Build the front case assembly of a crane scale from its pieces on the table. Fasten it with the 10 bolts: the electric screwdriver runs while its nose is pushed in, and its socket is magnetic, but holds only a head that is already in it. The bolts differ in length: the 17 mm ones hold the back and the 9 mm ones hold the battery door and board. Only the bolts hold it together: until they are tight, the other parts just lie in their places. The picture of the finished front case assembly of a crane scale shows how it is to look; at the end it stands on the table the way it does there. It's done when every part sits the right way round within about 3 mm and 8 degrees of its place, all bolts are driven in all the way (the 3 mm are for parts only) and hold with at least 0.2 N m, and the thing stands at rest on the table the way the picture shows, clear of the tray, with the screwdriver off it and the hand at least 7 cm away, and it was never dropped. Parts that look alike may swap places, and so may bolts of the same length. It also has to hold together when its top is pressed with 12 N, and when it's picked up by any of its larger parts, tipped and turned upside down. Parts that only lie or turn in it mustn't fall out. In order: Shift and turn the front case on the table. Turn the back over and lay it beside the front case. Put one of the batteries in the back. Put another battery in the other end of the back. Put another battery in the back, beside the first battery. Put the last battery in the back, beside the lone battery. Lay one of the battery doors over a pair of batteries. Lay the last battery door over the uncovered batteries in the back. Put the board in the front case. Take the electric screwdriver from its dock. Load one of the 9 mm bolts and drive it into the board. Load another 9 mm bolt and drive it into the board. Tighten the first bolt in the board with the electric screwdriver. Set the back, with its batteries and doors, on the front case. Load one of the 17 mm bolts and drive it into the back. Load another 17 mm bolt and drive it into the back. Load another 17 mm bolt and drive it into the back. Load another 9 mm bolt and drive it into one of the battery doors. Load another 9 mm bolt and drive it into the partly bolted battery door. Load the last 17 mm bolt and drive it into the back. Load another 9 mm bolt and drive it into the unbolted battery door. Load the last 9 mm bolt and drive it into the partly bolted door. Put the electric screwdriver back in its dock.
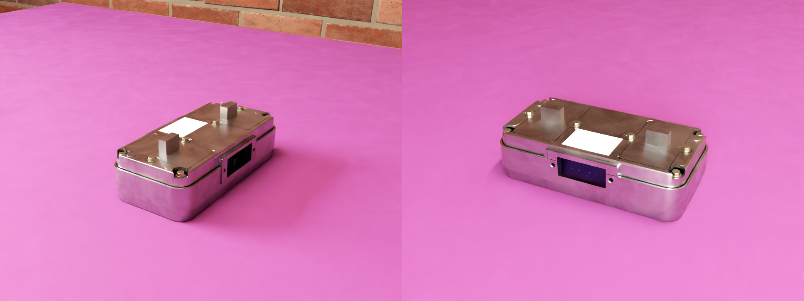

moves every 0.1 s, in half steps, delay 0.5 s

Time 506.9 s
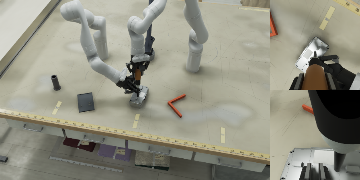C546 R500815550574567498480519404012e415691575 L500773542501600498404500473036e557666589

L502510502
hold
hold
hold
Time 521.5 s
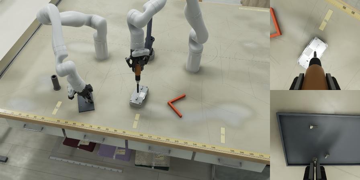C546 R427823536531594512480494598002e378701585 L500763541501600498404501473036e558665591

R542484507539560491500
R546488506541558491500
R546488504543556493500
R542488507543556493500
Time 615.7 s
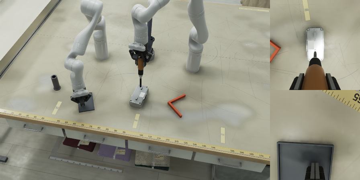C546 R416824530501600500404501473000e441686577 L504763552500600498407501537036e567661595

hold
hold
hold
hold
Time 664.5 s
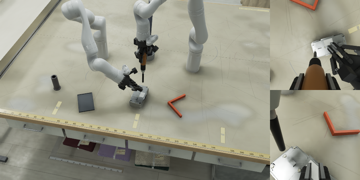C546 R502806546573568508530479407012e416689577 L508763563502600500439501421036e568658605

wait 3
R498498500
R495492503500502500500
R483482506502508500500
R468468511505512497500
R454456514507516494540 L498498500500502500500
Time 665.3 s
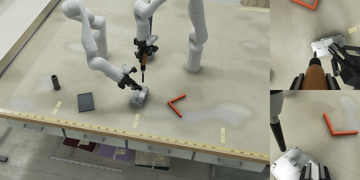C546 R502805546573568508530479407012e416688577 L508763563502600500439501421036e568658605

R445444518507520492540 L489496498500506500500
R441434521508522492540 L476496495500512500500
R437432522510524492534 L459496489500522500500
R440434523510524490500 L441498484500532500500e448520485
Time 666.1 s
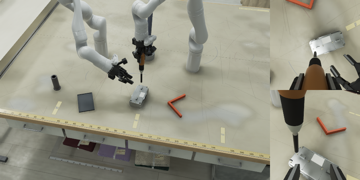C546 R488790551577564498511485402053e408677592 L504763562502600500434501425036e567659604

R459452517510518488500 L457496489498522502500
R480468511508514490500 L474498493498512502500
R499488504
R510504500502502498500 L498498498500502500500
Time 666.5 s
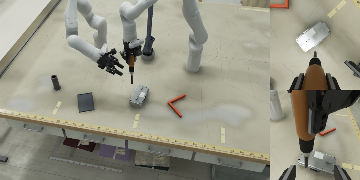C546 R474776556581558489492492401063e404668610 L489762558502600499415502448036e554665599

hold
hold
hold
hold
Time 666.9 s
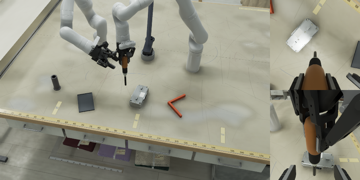C546 R467767559582554482479499402063e406663622 L480762556501600499408501461036e547669595

hold
hold
hold
hold
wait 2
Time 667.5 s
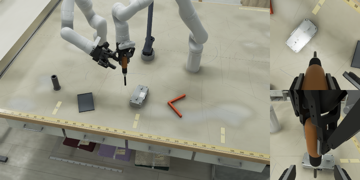C546 R468767559583553482479500402063e405663621 L480762556501600499408501462036e546669595

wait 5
R502500500
R507504496
R515510495
R523516493
R531520491
R531520493
R527518494
R523514495500500500500
R521514495
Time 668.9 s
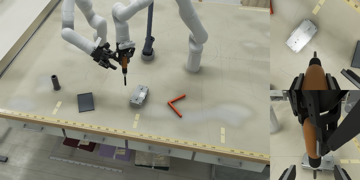C546 R470769558583553482479500402063e405664620 L480762556501600499408501462036e546669595

R520514496
R516510499
hold
hold
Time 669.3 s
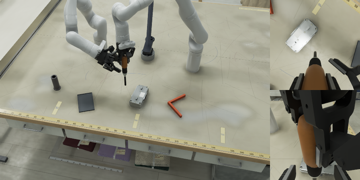C546 R477773556583553482479500402063e405666614 L480762556501600499408501462036e546669595

R500500500500500500460
R500500500500500500460
R500500500500500500460
R500500500500500500460
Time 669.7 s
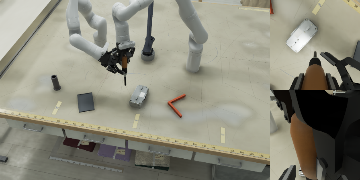C546 R480775556583553482479500402063e404667611 L480762556501600499408501462036e546669595

R500500500500500500460
hold
hold
hold
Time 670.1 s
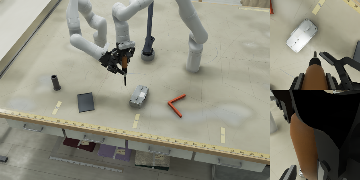C546 R481776556583553482479500402051e404667611 L480762556501600499408501462036e546669595

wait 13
L500498500500500500526
hold
hold
hold
hold
hold
hold
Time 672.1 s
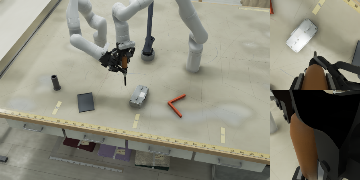C546 R481776556583553482479500402030e404667611 L480762556502600499408501462036e546669595

hold
hold
hold
hold
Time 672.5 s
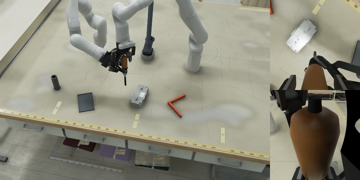C546 R481776556583553483479500402030e404667611 L480762556501600499408501462062e546669595

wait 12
L500492500
L500480500
L500460500
L500442498
L500432498
L498430500
R492498500 L498442502
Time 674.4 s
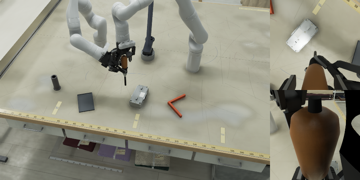C546 R481776556583553482479500402030e404667611 L480760556502600499408501462062e547669595

R482496502 L500460502
R462496506e481500516 L500482500
R443494512
R423492513
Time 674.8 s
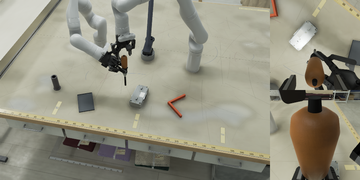C546 R481776556583553482479500402030e404667611 L480746556501600499408501462062e548668595

R413488515 L500500500
R403488517
R399490516
R397492514
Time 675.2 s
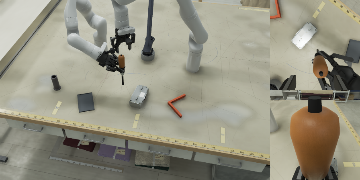C546 R473775557583553482479500402030e401667614 L480741556501600499408501462062e547669595

R398492512
R400490512
R401490515
R401490515
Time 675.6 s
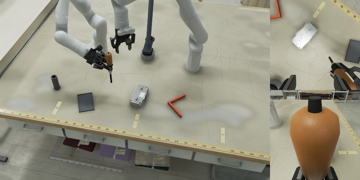C546 R453773560583553482479500402030e397667620 L480741556502600499408501462062e547669595

R403492513
R403490513
R403488515
R401488515e453526510
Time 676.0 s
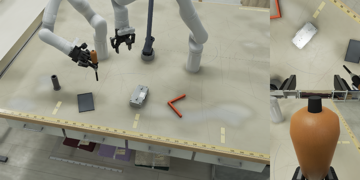C546 R434771563583553482479500402030e392668622 L480741556501600499408501462062e547669595

R401490515
R399492514
R398492512
R400492512
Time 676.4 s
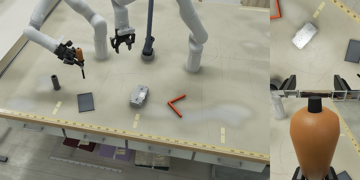C546 R413769565583553482479500402030e384672623 L480741556501600499408501462062e547669595

R403490513
R413492513
R421496511
R448504507
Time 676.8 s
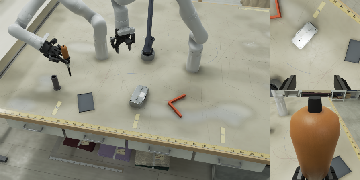C546 R389767569583553482479500402030e372679625 L480741556501600499408501462062e547669595

R475512506
R494512499
hold
hold
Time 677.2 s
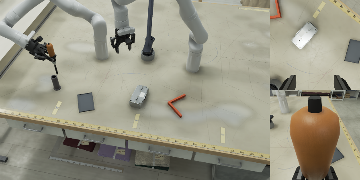C546 R370765571583553483479500402030e362688624 L480741556501600499408501462062e547669595

hold
hold
R500500500
hold
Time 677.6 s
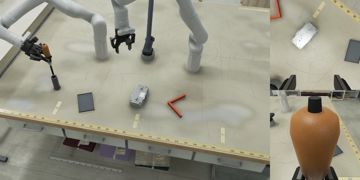C546 R367767572583553482479500402030e360691624 L480741556502600499408501462062e547669595

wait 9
R500500500
R500508500
R500520502
R500536502
R500546500
R500552500
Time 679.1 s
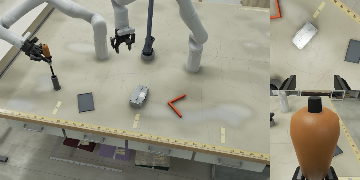C546 R367767572583553483479500402030e360691624 L480741556502600499408501462062e547669595

R500554500
R500554498
R500552498
R500546500
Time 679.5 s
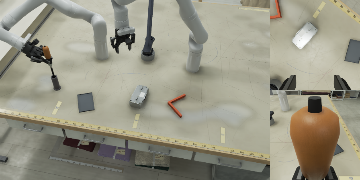C546 R367772572583553483479500402030e359692623 L480741556502600499408501462062e547669595

R500540502e486518501
R500530500
R500524500
R500516500
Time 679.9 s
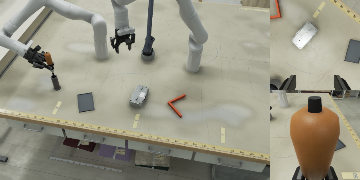C546 R367785572583553483479500402030e354699621 L480741556502600499408501462062e547669595

R500514500
R498510500
R498506500
R500502500
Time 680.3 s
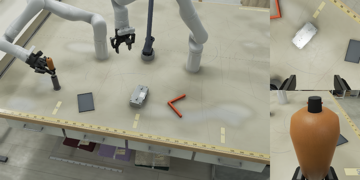C546 R367793572583553483479500402030e352703620 L480741556502600499408501462062e547669595

hold
hold
hold
R500502500500500500532
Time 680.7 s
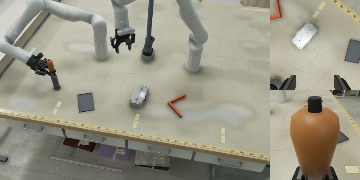C546 R367796572583553483479500402030e351704620 L480741556502600499408501462062e547669595

hold
hold
hold
R500500500
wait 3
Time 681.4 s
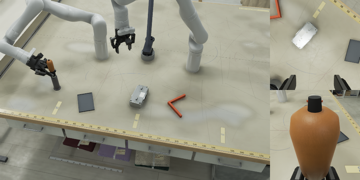C546 R367796572583553483479500402055e351705620 L480741556502600499408501462062e547669595

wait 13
R496498501
R488492503
R473484506
R457476509
R449470511
R449470511
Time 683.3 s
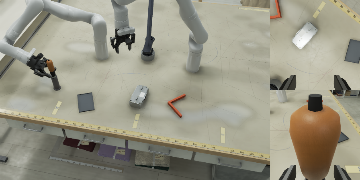C546 R367796572583553483479500402062e351705620 L480741556502600499408501462062e547669595

R461476509
R475484508
R488492503
hold
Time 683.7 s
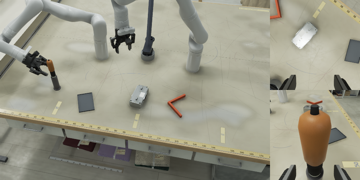C546 R360792573583553482479500402062e350706621 L480741556502600499408501462062e547669595

hold
hold
hold
hold
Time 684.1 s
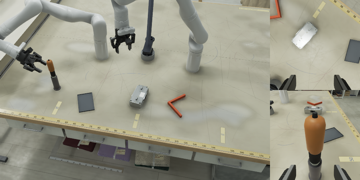C546 R352787575583553482479500402062e347709622 L480741556502600499408501462062e547669595

hold
hold
hold
hold
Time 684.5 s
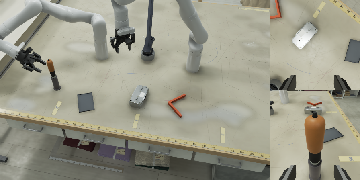C546 R352787575583553483479500402062e347709622 L480741556502600499408501462062e547669595

hold
hold
hold
hold
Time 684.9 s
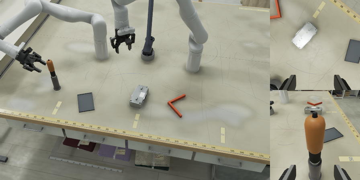C546 R352787575583553483479500402062e347709622 L480741556502600499408501462062e547669595

done
